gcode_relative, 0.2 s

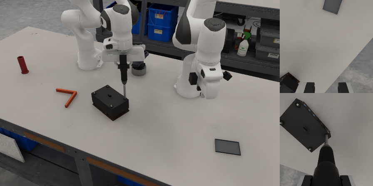R 377 87 1051, -1 0 -100, -45 89 0, 37. L 469 479 1090, 0 0 -100, 86 51 0, 32. Camera 1274 567 1697, -71 -31 -63, -41 91 1

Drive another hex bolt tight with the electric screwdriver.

T1 G91 G1 X0.0 Y0.0 Z0.0 A0.0 B0.0 C0.0 S1.0
